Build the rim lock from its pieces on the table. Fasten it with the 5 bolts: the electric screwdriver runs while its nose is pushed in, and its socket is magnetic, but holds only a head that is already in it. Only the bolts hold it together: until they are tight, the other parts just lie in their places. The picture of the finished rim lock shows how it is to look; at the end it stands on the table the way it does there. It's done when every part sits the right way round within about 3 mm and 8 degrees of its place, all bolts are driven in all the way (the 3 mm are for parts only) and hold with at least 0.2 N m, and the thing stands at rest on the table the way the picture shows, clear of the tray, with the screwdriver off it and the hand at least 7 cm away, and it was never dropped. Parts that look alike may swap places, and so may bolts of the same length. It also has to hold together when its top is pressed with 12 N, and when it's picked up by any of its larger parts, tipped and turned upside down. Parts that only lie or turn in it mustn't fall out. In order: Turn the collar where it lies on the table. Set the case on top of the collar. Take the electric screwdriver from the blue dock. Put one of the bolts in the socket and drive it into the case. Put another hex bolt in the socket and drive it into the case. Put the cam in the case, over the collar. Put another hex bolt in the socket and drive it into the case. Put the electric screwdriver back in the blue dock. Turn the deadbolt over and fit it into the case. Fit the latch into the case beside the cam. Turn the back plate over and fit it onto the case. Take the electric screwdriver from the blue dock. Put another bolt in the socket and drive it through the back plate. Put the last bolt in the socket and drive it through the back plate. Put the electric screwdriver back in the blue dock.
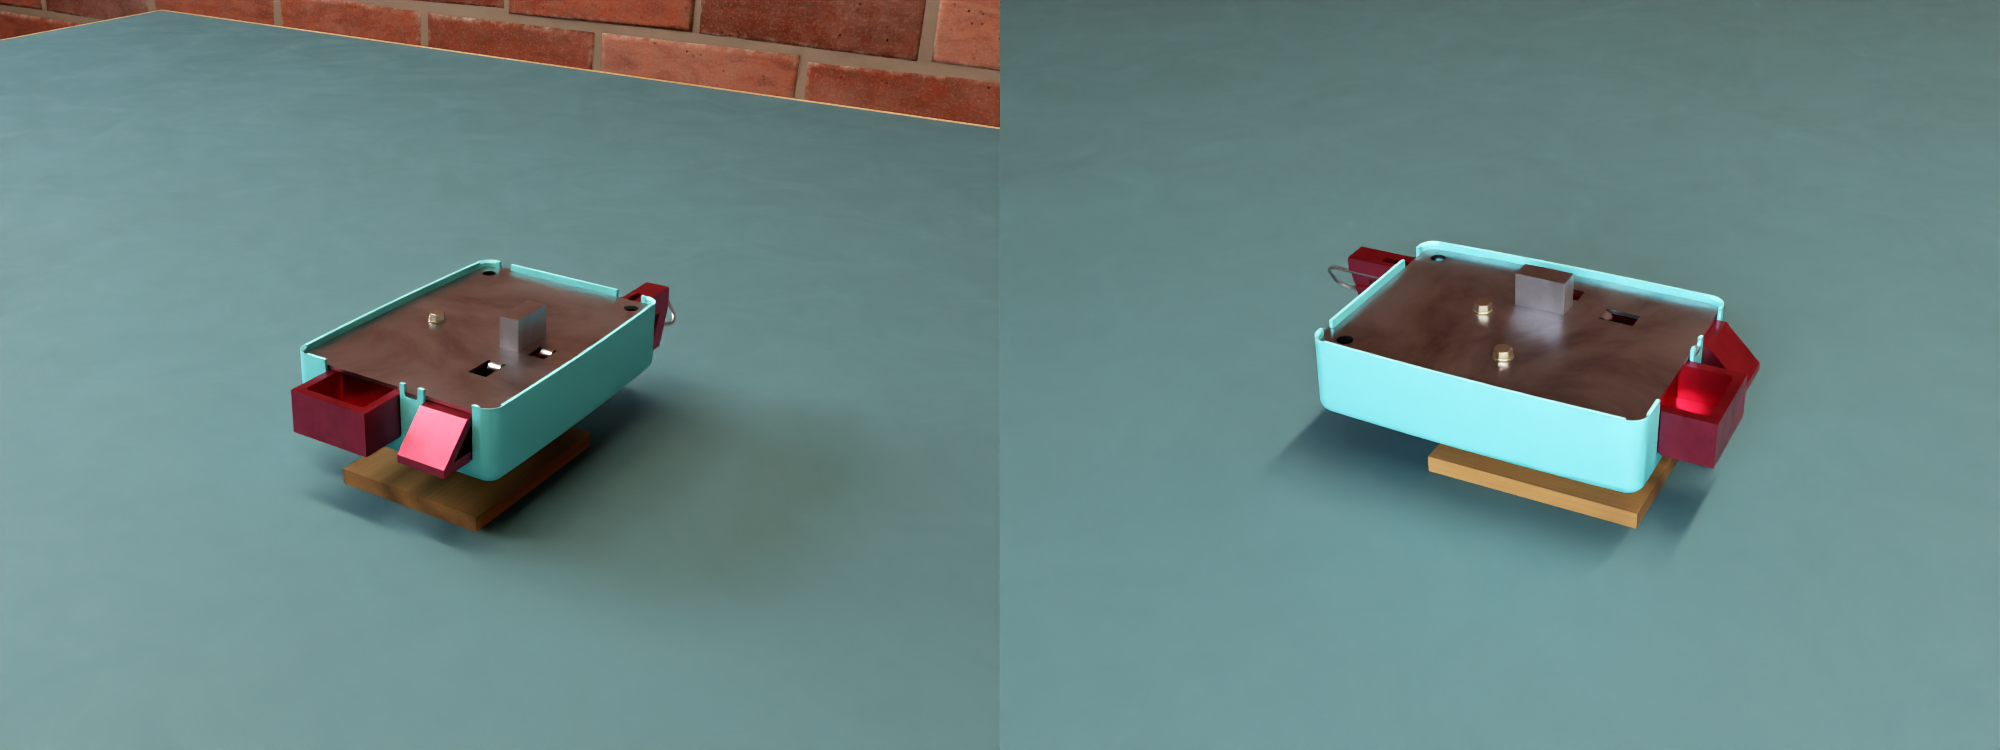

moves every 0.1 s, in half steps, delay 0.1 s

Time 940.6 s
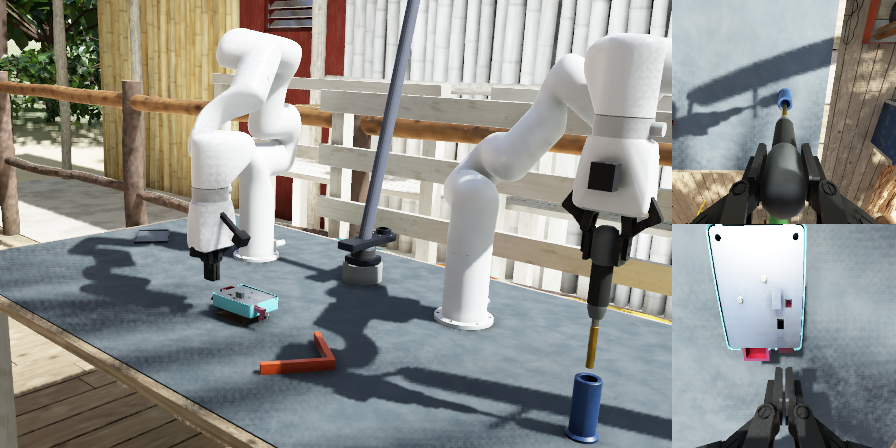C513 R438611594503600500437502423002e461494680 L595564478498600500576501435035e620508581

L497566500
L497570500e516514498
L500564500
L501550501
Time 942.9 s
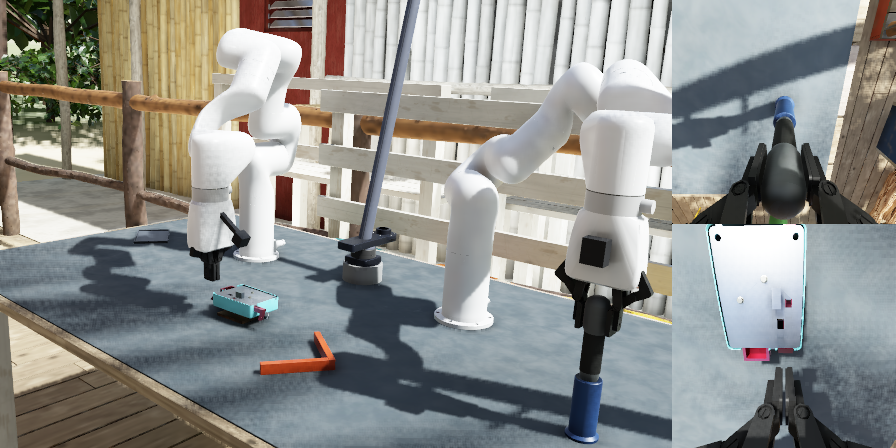C513 R438611594503600500437502423002e461494680 L595587477498600499576501435035e624511580

hold
hold
L500502500501500501521
hold
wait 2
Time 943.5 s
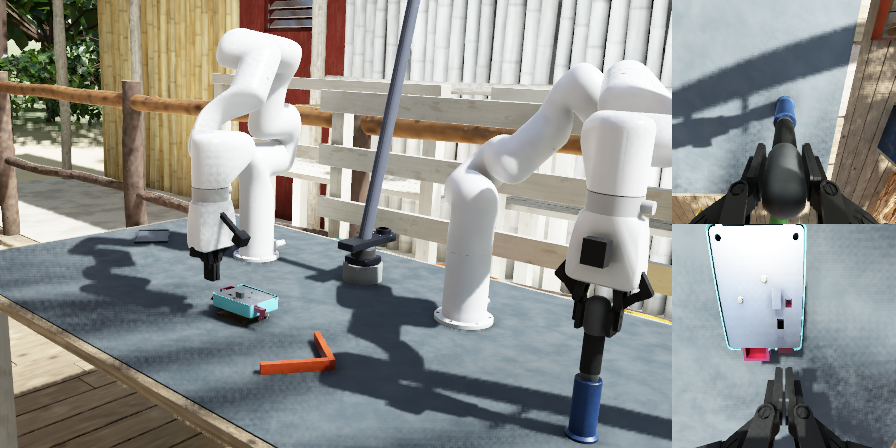C513 R438611594503600500437502423002e461494680 L595587477498600500576502435045e624512580

hold
L500500500
hold
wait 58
R500506500 L500492500e503504500
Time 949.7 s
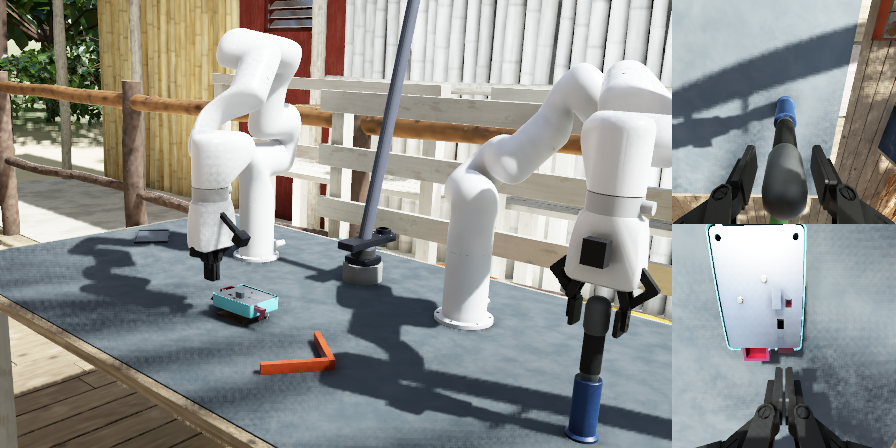C513 R438611594503600500437502423002e461494680 L595587477498600500576502435056e624512580

R503514500 L500478500
R503524500501500501500 L501458499
R501532499503500500500 L501438499
R503530497 L501434499e489490503
